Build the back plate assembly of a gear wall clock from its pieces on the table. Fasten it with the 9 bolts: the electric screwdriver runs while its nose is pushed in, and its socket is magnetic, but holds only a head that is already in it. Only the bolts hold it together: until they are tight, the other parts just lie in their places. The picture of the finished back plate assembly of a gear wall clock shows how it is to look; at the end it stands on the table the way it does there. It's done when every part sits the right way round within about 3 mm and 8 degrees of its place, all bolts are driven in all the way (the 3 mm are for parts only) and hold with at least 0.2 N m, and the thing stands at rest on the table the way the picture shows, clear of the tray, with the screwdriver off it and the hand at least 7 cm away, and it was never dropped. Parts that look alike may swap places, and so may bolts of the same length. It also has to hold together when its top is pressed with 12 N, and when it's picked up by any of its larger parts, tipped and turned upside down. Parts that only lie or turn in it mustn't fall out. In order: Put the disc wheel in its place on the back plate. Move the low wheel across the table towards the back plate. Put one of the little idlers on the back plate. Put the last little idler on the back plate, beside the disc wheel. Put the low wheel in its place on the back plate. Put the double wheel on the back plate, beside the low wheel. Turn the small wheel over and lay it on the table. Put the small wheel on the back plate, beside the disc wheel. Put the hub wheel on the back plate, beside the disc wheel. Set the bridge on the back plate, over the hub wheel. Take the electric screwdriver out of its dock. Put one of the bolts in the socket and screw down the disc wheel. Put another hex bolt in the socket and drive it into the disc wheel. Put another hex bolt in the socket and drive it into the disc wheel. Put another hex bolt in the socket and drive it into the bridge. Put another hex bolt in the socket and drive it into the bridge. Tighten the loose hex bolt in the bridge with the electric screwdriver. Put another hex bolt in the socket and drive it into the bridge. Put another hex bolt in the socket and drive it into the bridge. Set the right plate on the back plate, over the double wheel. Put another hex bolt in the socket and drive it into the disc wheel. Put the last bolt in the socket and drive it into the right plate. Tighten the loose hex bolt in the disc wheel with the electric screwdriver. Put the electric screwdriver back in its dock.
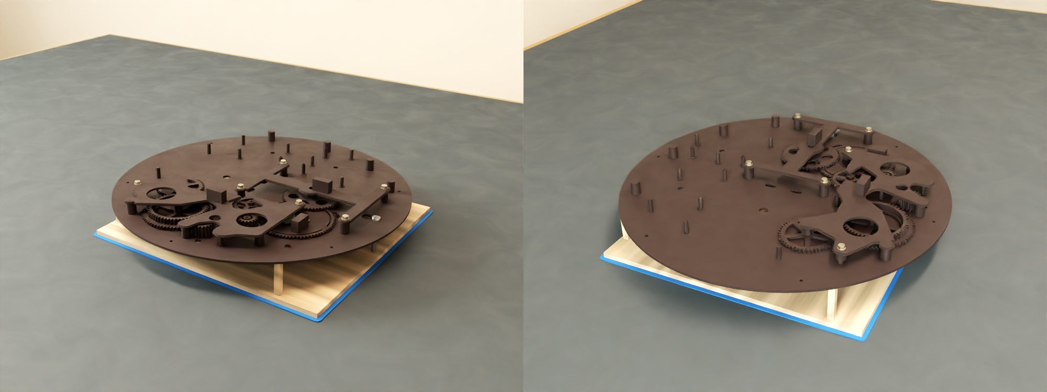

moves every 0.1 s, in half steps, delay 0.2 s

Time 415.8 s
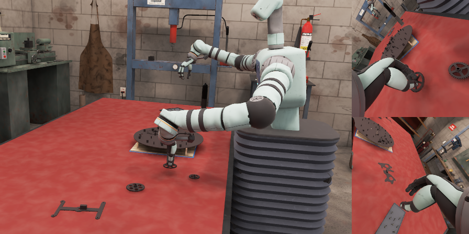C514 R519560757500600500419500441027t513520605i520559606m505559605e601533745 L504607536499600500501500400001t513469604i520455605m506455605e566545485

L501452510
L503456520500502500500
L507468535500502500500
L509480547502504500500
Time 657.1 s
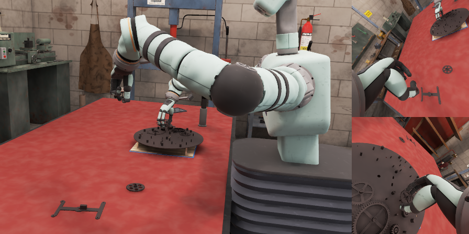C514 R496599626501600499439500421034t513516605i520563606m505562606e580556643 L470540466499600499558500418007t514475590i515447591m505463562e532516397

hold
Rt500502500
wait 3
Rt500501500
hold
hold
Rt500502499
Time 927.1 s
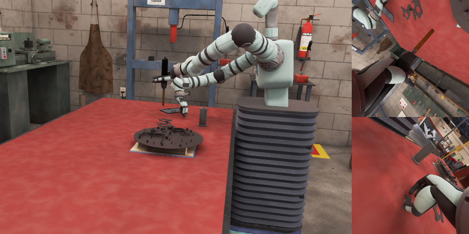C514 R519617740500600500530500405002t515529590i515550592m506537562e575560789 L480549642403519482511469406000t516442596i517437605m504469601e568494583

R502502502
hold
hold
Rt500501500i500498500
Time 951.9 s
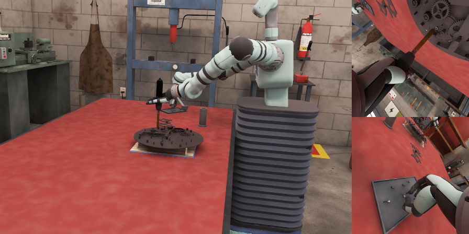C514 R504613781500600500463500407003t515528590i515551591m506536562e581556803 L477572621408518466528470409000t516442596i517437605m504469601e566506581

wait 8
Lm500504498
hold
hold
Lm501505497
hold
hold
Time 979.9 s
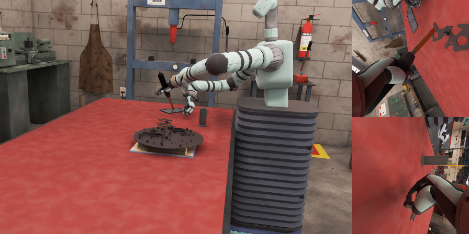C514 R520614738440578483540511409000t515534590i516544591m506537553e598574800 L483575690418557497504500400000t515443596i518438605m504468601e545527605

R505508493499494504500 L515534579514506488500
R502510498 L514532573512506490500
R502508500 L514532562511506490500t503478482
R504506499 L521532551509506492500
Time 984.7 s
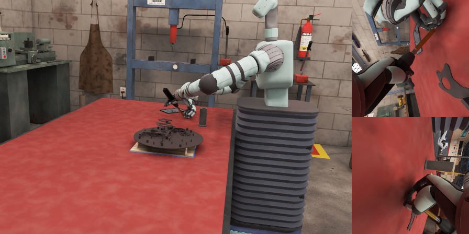C514 R521617735438575478545512411000t515534590i516544591m506537553e599576797 L493598721428568513496516401000t515442596i518438605m504468601e543549625

hold
Rt500504498
hold
Lm501506496
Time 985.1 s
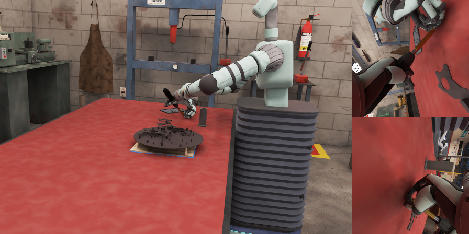C514 R521617735438575478545512411000t515534590i516544591m506537553e599576797 L494598721428568513496516401000t515442596i518438605m504468601e543549625

hold
hold
hold
hold
hold
hold
Lm501505497
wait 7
Ri501495496
hold
hold
hold
Rt501509496i502491494
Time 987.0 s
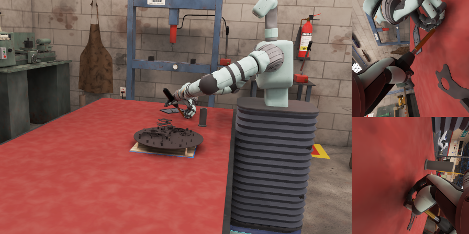C514 R521618735438575478545512411000t515534590i516544591m506537553e599576797 L493598721428568513496516401000t515442596i518438605m504469601e543549625

Rt501511494i503489492
hold
Rt501511494
hold
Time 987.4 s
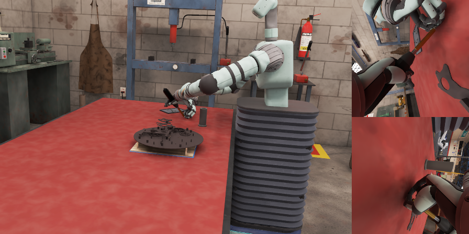C514 R521618735438575478545512411000t515534590i516544591m506537553e599576797 L494598721428568513496516401000t515442596i518438605m504469601e543549625

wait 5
L504496499
L506498499
L506500499
hold
L504498499
L506498501
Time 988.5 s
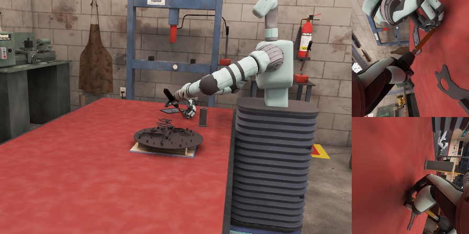C514 R521618735438575478545512411000t515534590i516544591m506537553e599576797 L494599721428568513496516401000t515442596i518438605m504469601e543550625

L506500501m500505498
L506502501
L507502503
L509504505m501506496
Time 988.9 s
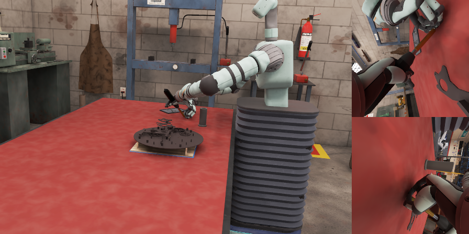C514 R521618735438575478545512411000t516534590i516544591m506537553e599576797 L494599721428568514496516401000t515442596i518438605m504468601e544550625

L509504505
L509504503
L509502505
L509502505
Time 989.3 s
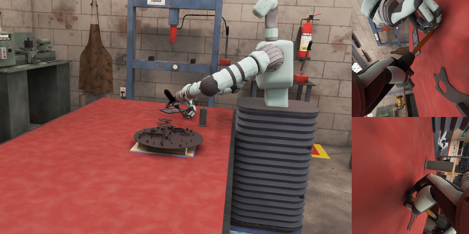C514 R521618735438575478545512411000t516534590i516544591m506537553e600576798 L495600722428568514496516401000t515442596i518438605m504468601e544551625

hold
L507500503
L507498505
hold
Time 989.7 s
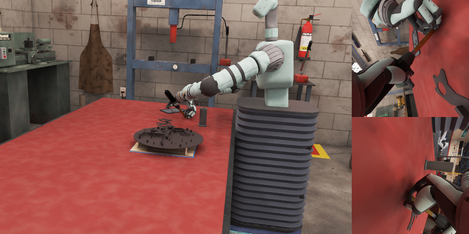C514 R521617735438575478545512411000t515534590i516545591m506537553e600576798 L496600722429569514496516401000t515442596i518438605m504468601e544551626

hold
hold
hold
hold
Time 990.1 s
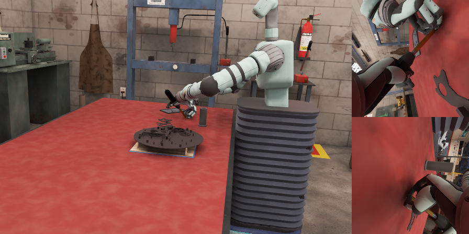C514 R521618735438575478545512411000t515535589i516544590m506537553e600576798 L496600722428569514496516401000t515442596i518438605m504468601e544551626

hold
hold
hold
hold
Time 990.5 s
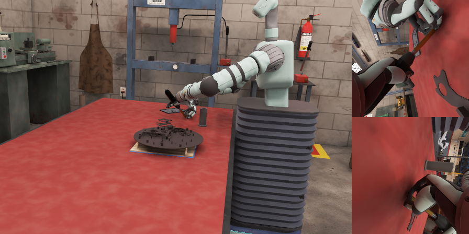C514 R521617735438575478545512411000t515535589i516544590m506537553e600576798 L496600722428569514496516401000t515442596i518438605m504468601e544551626

hold
Rt500508496i502491494 L506498501
Rt500503499i501497498 L504496499
Rt500499500i500501500 L502496498
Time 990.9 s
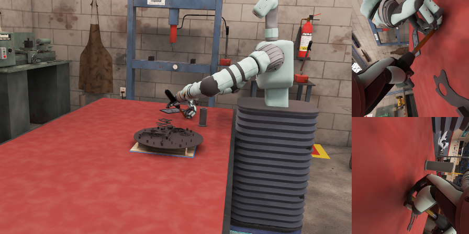C514 R521617735438575478545512411000t515535589i516544590m506537553e600576798 L496600722428569514496516401000t515442596i518438605m504468601e544551626

Rt500499500 L502498498
Rt500498500i499502500 L502498498
Rt500497500i499503501
L502496498m501506496
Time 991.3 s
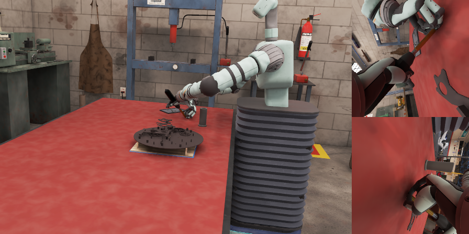C514 R521618735438575478545512411000t515533589i516545589m506537553e600576798 L496600722428568514496516401000t515442596i518438605m504468601e544551625

Ri499503502 L497490494
Ri499504502 L490482491
Rt500501500 L488478490
Ri499503502 L488476488
L486476486m501505497
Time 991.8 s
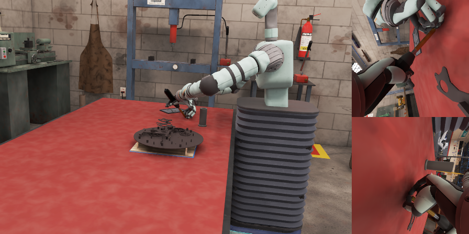C514 R521618735438575478545512411000t515531589i516547590m506537553e599576798 L494598721428568514496516401000t515442596i518438605m504469600e543549624

Ri499503502 L486478486
L488480488
L492484489
hold
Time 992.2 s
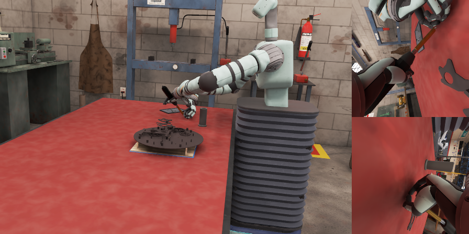C514 R521618735438575478545512411000t515532589i516547590m506537553e599576798 L491594718428568514496516401000t515442596i518438605m504469601e542544622

hold
L502494500
hold
hold
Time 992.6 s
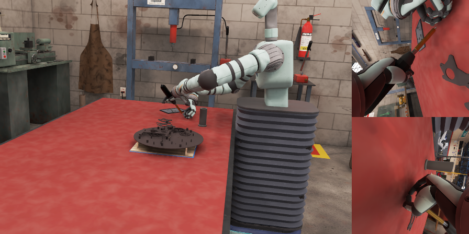C514 R521618735438575478545512411000t515532589i516548590m506537553e599576798 L490592717428568513496516401000t515442596i518438605m504469601e541543622

hold
hold
Ri499503502
hold
hold
hold
hold
hold
hold
Ri499502502
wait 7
Lm500505498
hold
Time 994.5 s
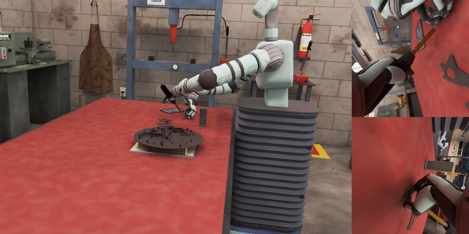C514 R521617735438575478545512411000t515532589i515548591m506537553e599576798 L490592717428568513496516401000t515442596i518438605m504468601e541543622

hold
Lm501506496
hold
Ri499503501
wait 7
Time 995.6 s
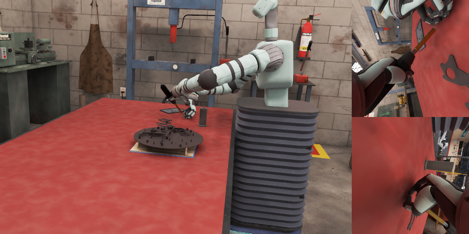C514 R521617735438575478545512411000t515532589i515548591m506537553e599576798 L490592717428568513496516401000t515442596i518438605m504468601e541543622

Ri499502502
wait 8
Ri499502501
hold
hold
Lt503478481
L499492496
L494482489
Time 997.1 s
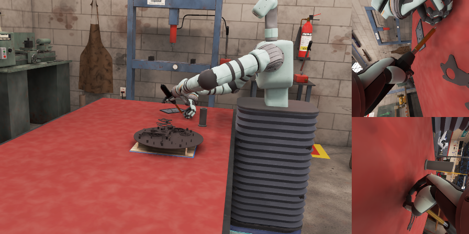C514 R521618735438575478545512411000t515532589i516548590m506537553e599576798 L490592717428568513496516401000t515442596i518438605m504468601e541543622

R502492500502502498500t500499500i499504501 L490472475498498500500m501506496
R502472500501504496500 L489462457494494503500
R500454510500506490500t500498500m500500502 L488454441491492508500
R495448531503512481500t500498501i500499500m500500505 L490450429488490510500
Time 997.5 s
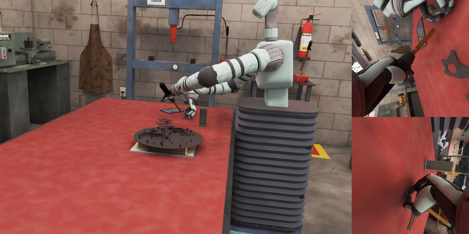C514 R521615735439576479544511411000t515531589i515551591m506537553e599575799 L487587712427567511498514401000t515442596i518438605m504469601e541538618

R489456557504516473500t499498501i500499500m500499506 L493448420486488511500m501505497
R485474580503518469500t499498501m500499506 L496450415486488511500e516450449
R483488592503520467500m499500504 L498458413484488513500
R484492598504520465500 L497468409484486513500
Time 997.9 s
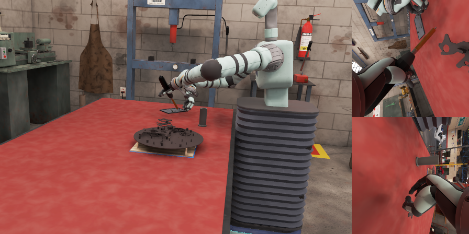C514 R519607747452587487535506407001t515529590i515551592m506536559e594566806 L485577694421561499505504400000t515442596i518438605m504469600e544528606

R484492596504520465500m500500502 L497474407484486513500
R481492592505520467500 L497480407484486513500
R482494586505518469500m500500501 L497484407484486513500e532476458
R483496578504516473500 L495484412486486512500
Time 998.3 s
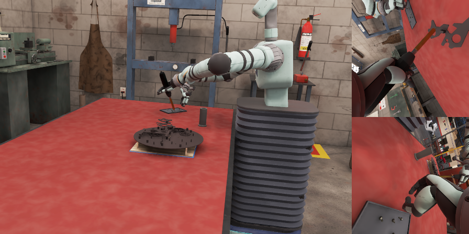C514 R515607769476597495521500402002t514528590i515551592m505536562e588557810 L484571674416551484515493401000t514442596i518438605m504469600e551522594

R485502565504514477500 L494486414484486513500
R490514550505512481500 L496486414484486513500
R496526535504510485500 L497486411484486513500
R501528516502508489500 L498484413486488512500
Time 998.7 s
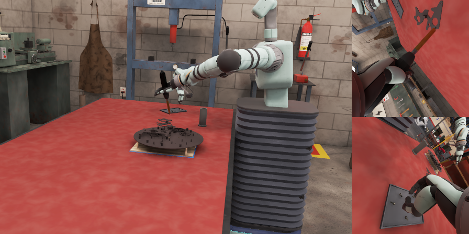C514 R512608784494600499510499401002t514528590i515551592m505536562e581552807 L482568654413540470526484405000t514442596i518438605m504469600e559518586

R503522504503504493500 L498484415486488512500
R502510500 L498486415484486513500e529480481
Re494498491 L499486419486486511500
L500484427488488510500
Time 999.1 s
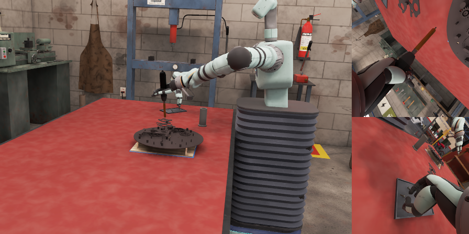C514 R512613786500600500506500400002t514528590i515551592m505536562e577552802 L481566635413527458536477410000t514442596i518438605m504469600e567514580

L500492437489492508500
L497498446493494505500
L499514456
L499524470
